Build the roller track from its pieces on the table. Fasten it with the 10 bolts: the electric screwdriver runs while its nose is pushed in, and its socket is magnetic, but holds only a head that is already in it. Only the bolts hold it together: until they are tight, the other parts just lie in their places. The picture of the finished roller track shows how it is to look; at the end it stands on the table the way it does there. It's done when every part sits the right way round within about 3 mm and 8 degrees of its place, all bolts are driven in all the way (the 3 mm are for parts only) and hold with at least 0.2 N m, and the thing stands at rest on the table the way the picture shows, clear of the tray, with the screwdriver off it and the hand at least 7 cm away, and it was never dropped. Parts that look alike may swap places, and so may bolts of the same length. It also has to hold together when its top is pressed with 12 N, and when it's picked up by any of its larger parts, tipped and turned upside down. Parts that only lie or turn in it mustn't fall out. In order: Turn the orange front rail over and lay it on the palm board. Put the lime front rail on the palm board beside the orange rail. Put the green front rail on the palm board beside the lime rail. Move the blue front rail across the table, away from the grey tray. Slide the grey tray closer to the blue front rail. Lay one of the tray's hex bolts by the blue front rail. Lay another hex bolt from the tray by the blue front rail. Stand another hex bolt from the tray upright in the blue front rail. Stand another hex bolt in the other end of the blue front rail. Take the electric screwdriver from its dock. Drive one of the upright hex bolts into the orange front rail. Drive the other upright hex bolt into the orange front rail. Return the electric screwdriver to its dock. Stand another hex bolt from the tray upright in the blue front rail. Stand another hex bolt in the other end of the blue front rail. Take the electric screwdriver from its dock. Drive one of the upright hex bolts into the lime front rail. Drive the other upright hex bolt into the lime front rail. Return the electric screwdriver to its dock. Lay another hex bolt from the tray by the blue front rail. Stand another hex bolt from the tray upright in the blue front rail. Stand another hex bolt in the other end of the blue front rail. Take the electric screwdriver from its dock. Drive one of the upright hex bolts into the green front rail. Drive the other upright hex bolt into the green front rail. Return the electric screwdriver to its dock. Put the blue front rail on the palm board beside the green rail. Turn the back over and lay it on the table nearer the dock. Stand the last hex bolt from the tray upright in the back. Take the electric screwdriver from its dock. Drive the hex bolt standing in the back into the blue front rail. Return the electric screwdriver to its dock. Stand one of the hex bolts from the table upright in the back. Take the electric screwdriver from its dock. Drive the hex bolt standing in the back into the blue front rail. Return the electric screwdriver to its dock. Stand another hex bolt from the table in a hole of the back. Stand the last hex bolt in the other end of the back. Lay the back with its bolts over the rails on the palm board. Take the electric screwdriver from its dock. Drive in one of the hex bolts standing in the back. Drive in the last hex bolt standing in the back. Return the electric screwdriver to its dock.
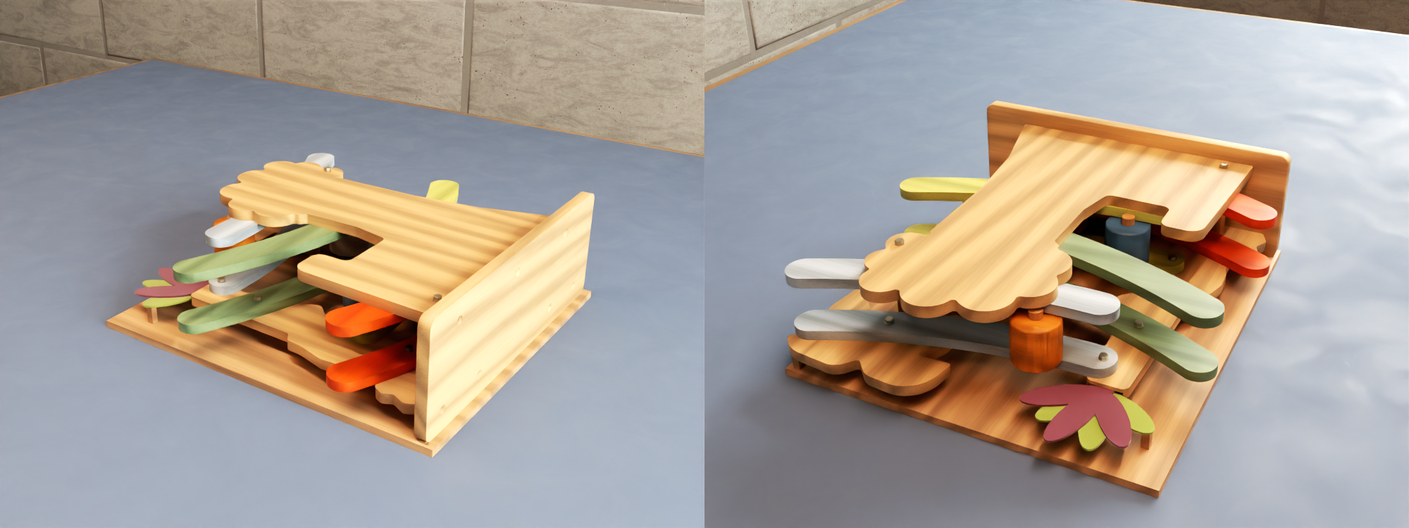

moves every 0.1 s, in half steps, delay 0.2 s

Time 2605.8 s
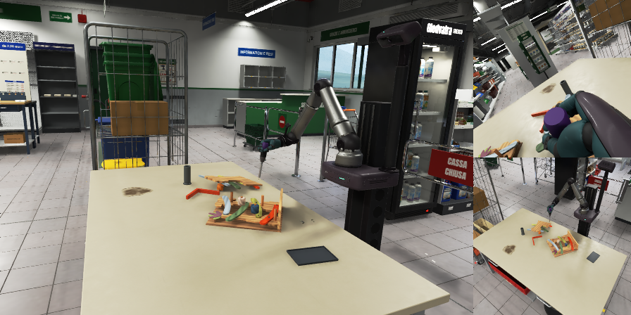C513 R540589703460538416409491539002t516538623i523554624m506554624r490543556l478541551e616501701

hold
hold
hold
hold
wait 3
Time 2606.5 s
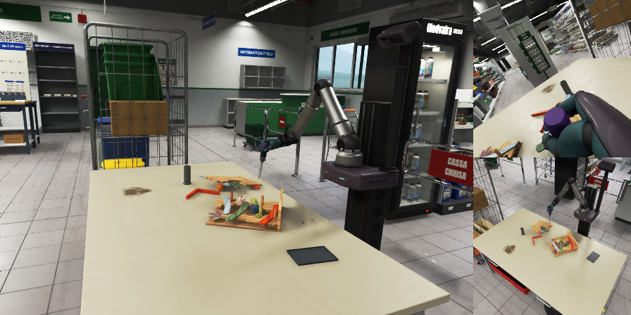C513 R540589703460538416409491539002t516538623i523555624m506555624r490543556l478541551e616501701

hold
hold
Ri500497499
hold
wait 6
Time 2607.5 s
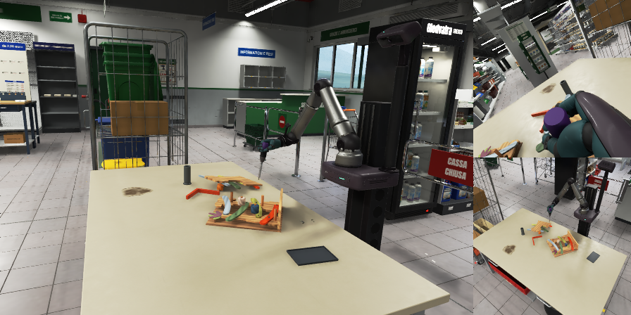C513 R540589703460538416409491539002t516538623i523554624m506555624r490543556l478541551e616501701

hold
hold
hold
hold
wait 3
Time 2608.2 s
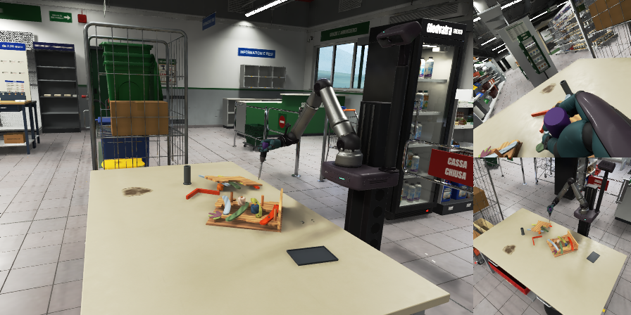C513 R540589703460538416409491539002t516538623i523554624m506555624r490543556l478541551e616501701

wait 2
R498494496
R490490489t501508497
R477484473
R464478457499498502500
R448474437498496503500
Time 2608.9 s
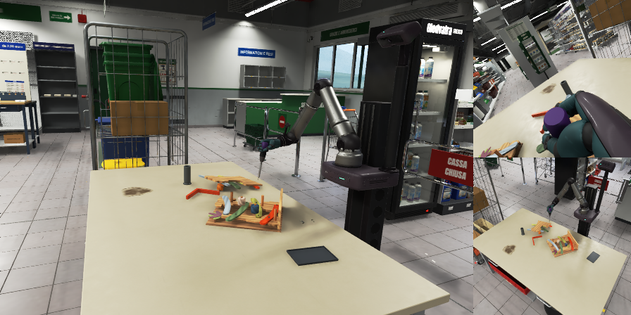C513 R538588701460538416409491539001t516538623i523554624m506555624r490543556l478541551e616500700

R435472424497494505500
R426474413496492507500t500507498
R422480411496490507500
R423484406497490505500
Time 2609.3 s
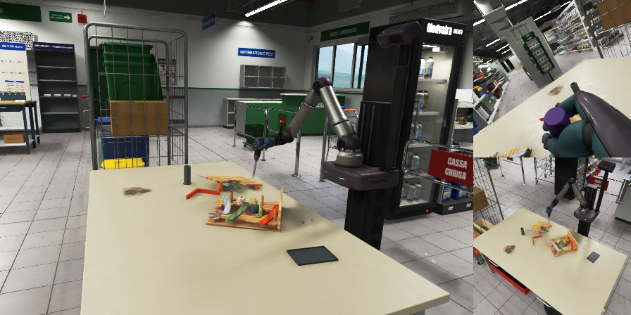C513 R528584689462535414408489536001t516538622i523554624m506554624r490543556l478541551e612499696

R424484405498488503500
R427482400501488503500
R432480396502486501500
R439478393503486502500
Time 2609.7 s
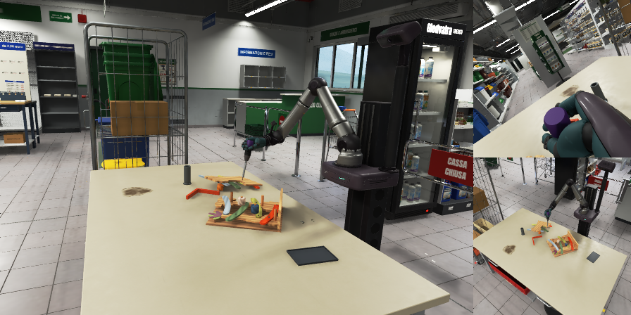C513 R514581673468533411405487530001t516538623i523554624m506554624r490543556l478541551e606500693

R444478392504486501500
R450478386508484498500
R454476381509482497500
R459478377511480495500
